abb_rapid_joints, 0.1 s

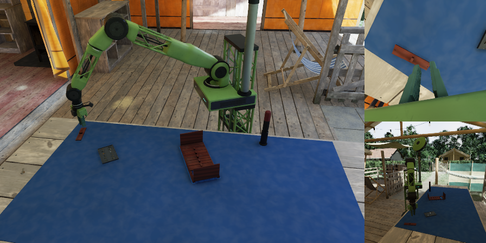R joints -2 57 88 0 34 -31, 966 39 90, 1 0 -100, -55 84 0, 22. Torso joints 727. Base. Camera 673 1639 1097, -18 -81 -56, -97 24 -3
MoveAbsJ [-2.4,57.2,88.1,0.3,34.4,-31.1], vmax, fine, tool0;
g_MoveTo 21.8;
Set_torso [727.2];
Set_base [0.0,0.0,0.0];

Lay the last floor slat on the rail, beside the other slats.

MoveAbsJ [-1.6,58.0,86.6,0.2,35.1,-18.2], vmax, fine, tool0;
